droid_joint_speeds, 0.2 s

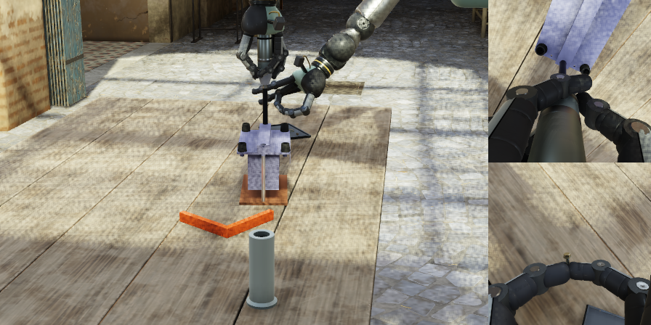R joints 41 76 -93 102 4 1 128, 498 -331 94, 60 45 -66, 77 -56 31, 0, tips 0 -8 128, 23 93 137, 0 5 130, -23 89 139. L joints 94 -2 -103 81 -79 5 23, 502 -68 247, 2 2 -100, 87 50 3, 24, tips 0 13 143, 23 10 138, 0 -29 146, -23 2 144. Torso joints 841. Camera 193 1647 568, 19 -94 -29, -98 -20 -1

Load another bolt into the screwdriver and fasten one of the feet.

[-0.48, -0.23, -0.01, 0.09, 1.11, 0.18, -0.20, 1.00, 0.000, 0.000, 0.000, 0.000, 0.000, 0.000, 0.000, 0.000, 0.000, 0.000, 0.000, 0.000, 0.00, 0.00, 0.00, 0.00, 0.00, 0.00, 0.00, 0.93, 0.000, 0.000, 0.000, 0.000, 0.000, 0.000, 0.000, 0.005, 0.000, 0.000, 0.000, 0.000, 0.000]
